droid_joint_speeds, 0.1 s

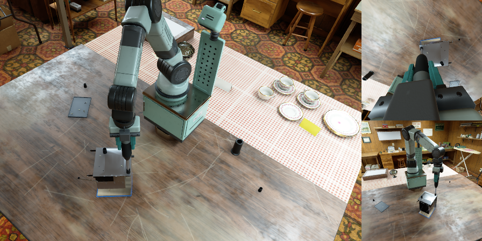R joints 19 23 44 102 -18 62 -12, 432 94 362, 0 1 -100, 69 -73 -1, 35. Camera 862 542 1198, -58 -33 -75, -59 80 10

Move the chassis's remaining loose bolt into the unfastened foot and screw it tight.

[-0.02, 0.03, -0.02, 0.04, -0.03, -0.07, 0.02, 1.00]
